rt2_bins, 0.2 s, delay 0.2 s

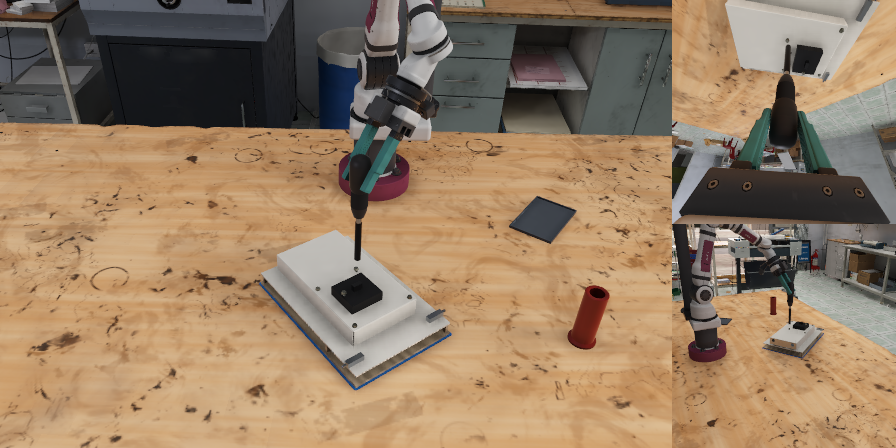R 410 -40 267, 37 -44 -82, 76 64 0, 36. Camera 1276 -46 815, -80 -3 -60, -4 100 0

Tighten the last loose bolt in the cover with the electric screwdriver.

0 128 128 126 128 128 128 171
